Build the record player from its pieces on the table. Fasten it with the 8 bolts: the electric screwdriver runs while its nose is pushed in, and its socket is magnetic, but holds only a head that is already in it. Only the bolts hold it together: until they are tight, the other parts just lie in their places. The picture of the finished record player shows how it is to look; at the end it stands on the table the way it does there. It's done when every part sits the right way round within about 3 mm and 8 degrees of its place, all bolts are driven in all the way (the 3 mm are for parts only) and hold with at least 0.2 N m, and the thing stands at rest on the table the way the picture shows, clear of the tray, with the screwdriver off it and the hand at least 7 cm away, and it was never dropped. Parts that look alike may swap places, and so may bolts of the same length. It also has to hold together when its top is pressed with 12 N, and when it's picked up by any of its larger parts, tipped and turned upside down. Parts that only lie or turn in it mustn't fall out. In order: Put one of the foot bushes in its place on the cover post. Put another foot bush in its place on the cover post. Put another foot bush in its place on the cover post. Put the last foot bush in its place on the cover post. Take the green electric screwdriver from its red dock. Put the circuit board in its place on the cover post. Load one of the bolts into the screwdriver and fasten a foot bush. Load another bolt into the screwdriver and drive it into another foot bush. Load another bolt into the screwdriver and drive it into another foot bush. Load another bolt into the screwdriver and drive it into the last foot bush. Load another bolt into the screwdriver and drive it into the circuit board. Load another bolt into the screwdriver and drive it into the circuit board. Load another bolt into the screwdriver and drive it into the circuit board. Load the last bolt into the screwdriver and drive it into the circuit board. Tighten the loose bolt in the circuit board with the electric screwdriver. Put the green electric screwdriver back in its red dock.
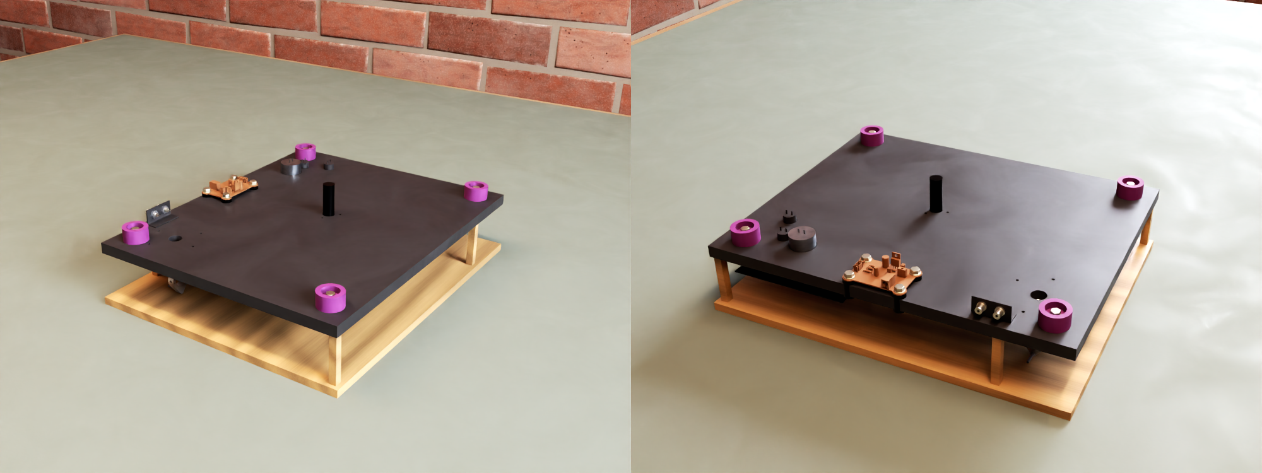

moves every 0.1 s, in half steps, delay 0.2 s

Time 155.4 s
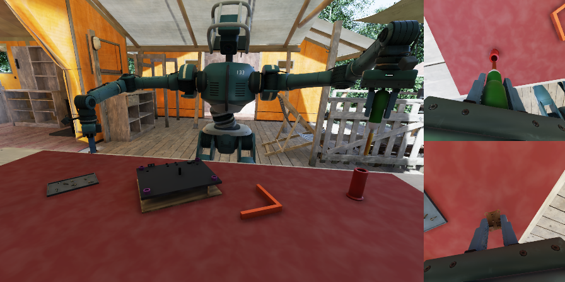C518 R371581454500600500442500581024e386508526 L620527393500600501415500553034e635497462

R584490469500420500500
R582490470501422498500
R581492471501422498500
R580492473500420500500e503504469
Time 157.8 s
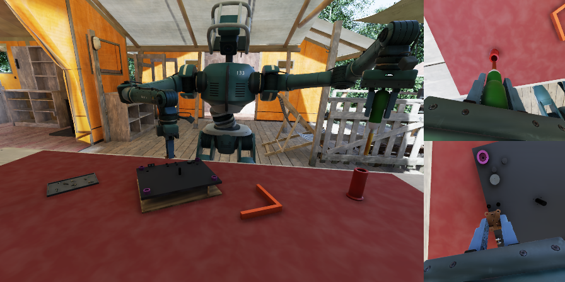C518 R460574426500600499541499409024e405518478 L620527393500600501415500553034e635497462

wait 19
R500506500
R504524498
R507536497
R507534497
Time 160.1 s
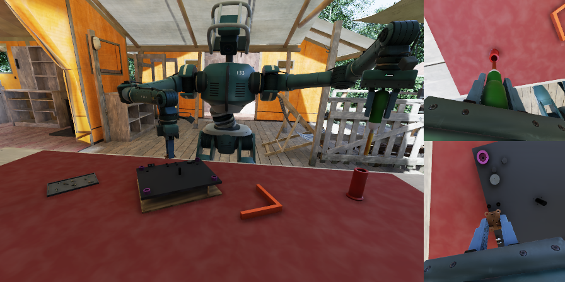C518 R460574426500600500541499409024e405519477 L620527393500600501415500553034e635497462

R506522499
R502512501
R500504500
hold
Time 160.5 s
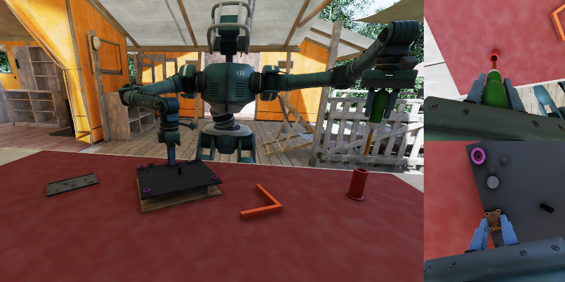C518 R461581425500600500541500409024e406521477 L620527393500600501415500553034e635497462

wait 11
R499500502
R498498503
R498498503
hold
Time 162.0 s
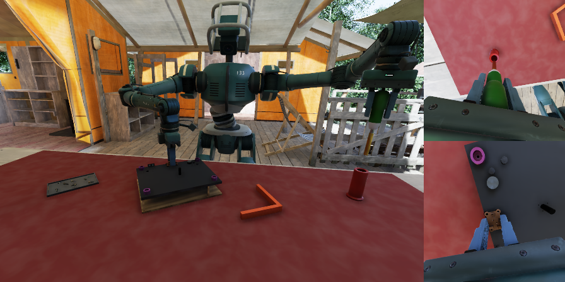C518 R461581425500600500541499409024e406521477 L620527393500600501415500553034e635497462

hold
R499504502
hold
R502506501
R502506501
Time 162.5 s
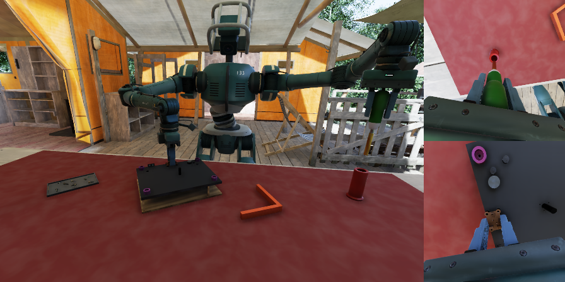C518 R461581426500600500541499409024e406521477 L620527393500600501415500553034e635497462

R500500500
hold
hold
hold
hold
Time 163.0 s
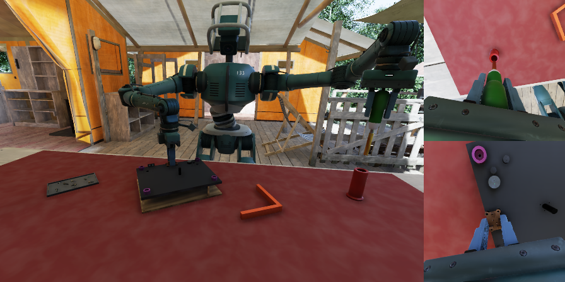C518 R461581426500600500541500409024e406521477 L620527393500600501415500553034e635497462

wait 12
R502500501500500500514
R502500501500500500510
hold
hold
hold
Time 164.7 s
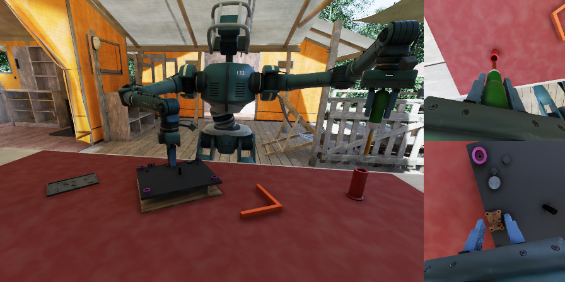C518 R461581426500600500541500409034e406521477 L620527393500600501415500553034e635497462

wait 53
R500496500
R500480500
R500466500
R499458502
R499460502
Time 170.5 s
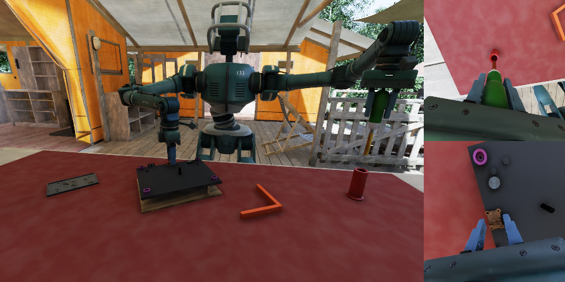C518 R461577426500600500541499409034e406520477 L620527393500600501415500553034e635497462

R499470502
R500482500
hold
hold
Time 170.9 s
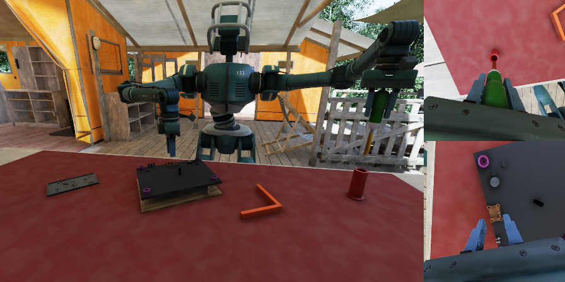C518 R461571426500600499541499409034e405518477 L620527393500600501415500553034e635497462

hold
hold
hold
R500500500
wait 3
B501497500
B501493500
B502489500
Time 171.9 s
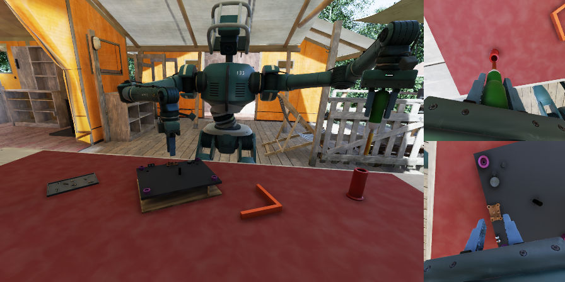C518 R461571426500600500541500409034e405517477 L620527393500600501415500553034e634497462

B503485500
B504481500
B505477500
B506474500
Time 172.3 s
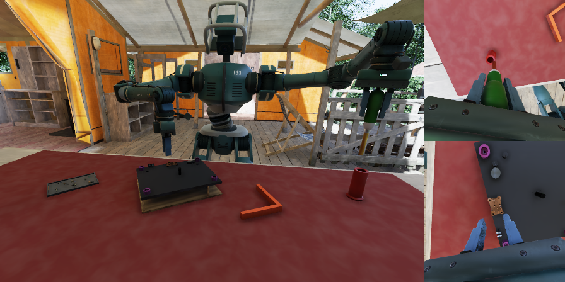C518 R455571425500600500541500409034e399517476 L614527393500600501415500553034e628497461

B507471500
B507468501
B507465501
B508463500
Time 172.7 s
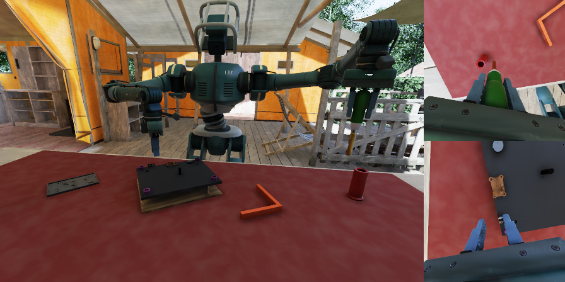C518 R443571424500600500541500409034e387517475 L602527391500600501415500553034e616497460

B508462500
B508461500
B508461500
B509460500
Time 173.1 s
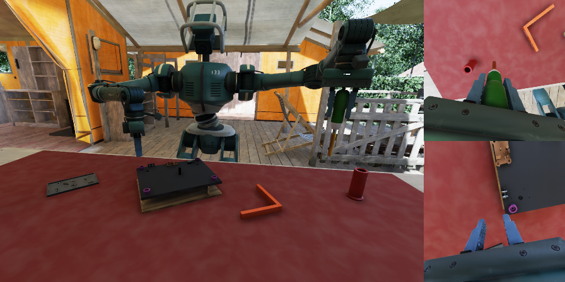C518 R427571423500600500541500409034e371517474 L586527390500600501415500553034e600497459

B509461500
B508461501
B508462501
B508464500
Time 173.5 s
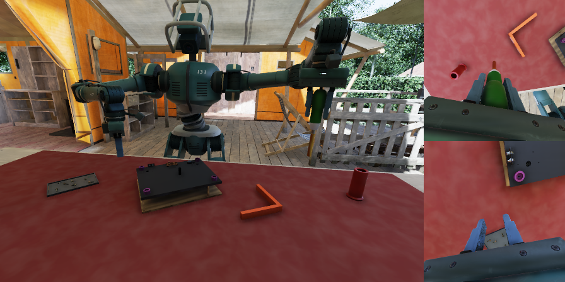C518 R410571421500600500541500409034e354517472 L569527388500600501415500553034e583497457

B507466500
B506469500
B506472500
B506475500
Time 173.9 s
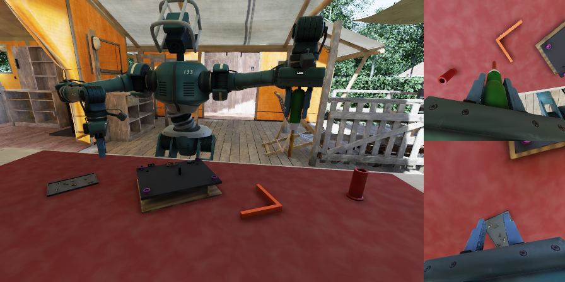C518 R395571420500600500541500409034e340517471 L555527387500600501415500552034e569497456

B505478500
B504482500
B503486500
B502490500
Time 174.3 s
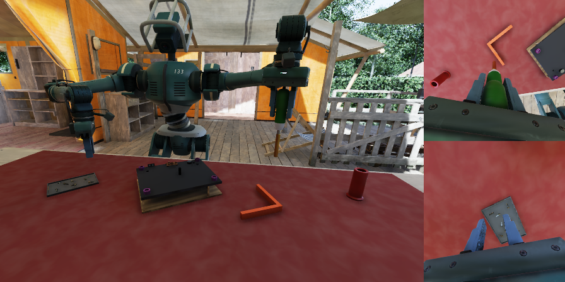C518 R386571419500600500541500409034e330517470 L545527386500600501415500552034e559497455

hold
hold
hold
hold
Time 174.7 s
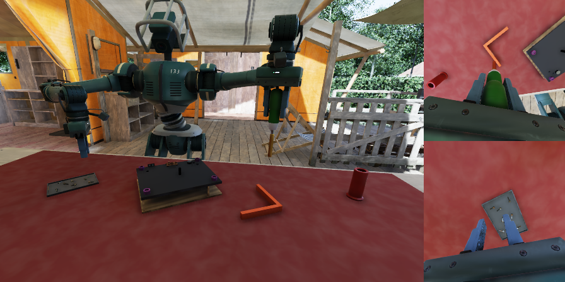C518 R383571418500600500541499409034e327517469 L543527386500600501415500552034e557497455

hold
hold
hold
hold
hold
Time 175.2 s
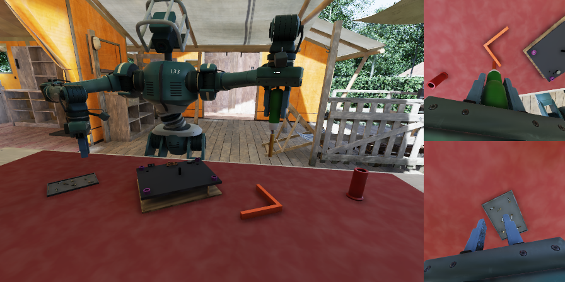C518 R383571418500600500541500409034e327517469 L543527386500600501415500552034e557497455

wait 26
R500500500500500500511
R498500484
R496500462500500500511
R497500453
R499500461
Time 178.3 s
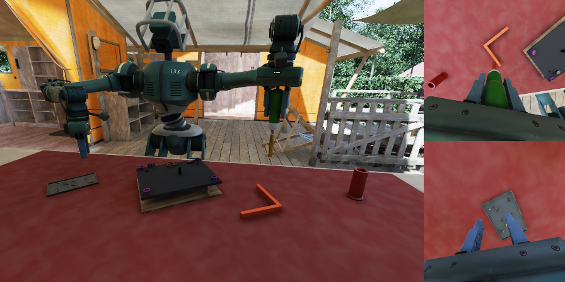C518 R383571416500600500541500409049e329517468 L543527386500600501415500552034e557497455

R501500477
R499500490500500500500
hold
hold
